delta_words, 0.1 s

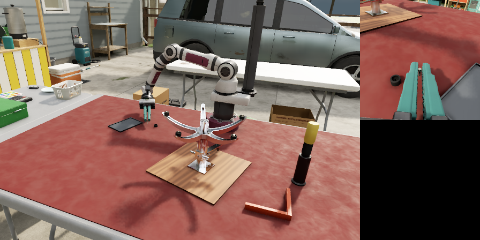R -148 517 1183, 11 32 -94, -99 3 -10, 6. Camera 557, 1 40 92, 100 -3 0

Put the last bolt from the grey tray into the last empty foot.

R right 3 away 1 close 6
